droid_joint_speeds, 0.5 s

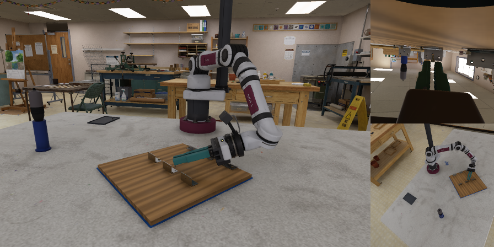R joints -30 78 64 -97 106 -68, 469 19 45, 17 -94 -31, 99 17 1, 6. Camera 1015 151 295, -95 -20 -26, -21 98 2

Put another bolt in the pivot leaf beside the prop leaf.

[0.00, 0.03, -0.01, -0.01, -0.02, 0.02, 0.92]
